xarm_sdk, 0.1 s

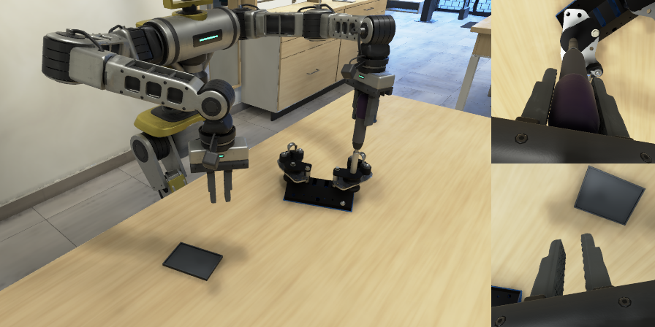R 468 -340 180, 0 0 -100, -65 -76 0, 18. L 584 55 254, 0 0 -100, -91 42 0, 35. Base. Camera 919 -796 638, -55 66 -51, 77 64 0
right.set_servo_cartesian([467.8, -339.7, 180.3, -179.8, -0.1, -40.9])
right.set_gripper_position(142)
left.set_servo_cartesian([584.1, 54.5, 254.0, 180.0, 0.1, -114.7])
left.set_gripper_position(267)
base.move(0.0, 0.0, 0.0)

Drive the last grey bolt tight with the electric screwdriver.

right.set_servo_cartesian([468.1, -339.6, 180.3, -179.8, -0.1, -40.9])
left.set_servo_cartesian([584.2, 54.5, 250.1, 179.9, -0.1, -114.7])
left.set_gripper_position(190)
